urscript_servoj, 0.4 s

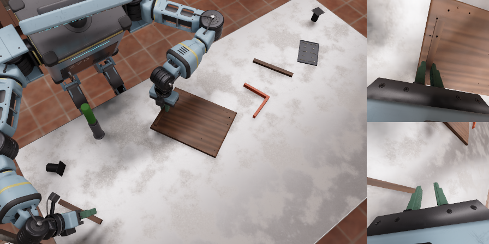R joints 115 39 -83 41 -53 89 27, 653 -314 861, -4 68 -73, 47 66 59, 30. L joints 120 41 -95 120 86 -86 17, 432 154 818, 0 0 -100, 88 47 0, 12. Torso joints 331. Base. Camera 1039 -201 1961, -39 29 -88, 59 81 1
servoj([2.0031, 0.6758, -1.4467, 0.7206, -0.9289, 1.5500, 0.4794]) # right
rq_move(185) # right
servoj([2.0976, 0.7206, -1.6511, 2.1010, 1.4964, -1.4983, 0.3029]) # left
rq_move(227) # left
set_torso([0.331])
set_base([0.000, 0.000, 0.0000])

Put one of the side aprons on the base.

servoj([2.0136, 0.6817, -1.4456, 0.7321, -0.9293, 1.5525, 0.4894]) # right
servoj([2.0991, 0.7041, -1.6948, 2.1266, 1.4557, -1.4635, 0.3410]) # left
rq_move(255) # left
set_torso([0.327])
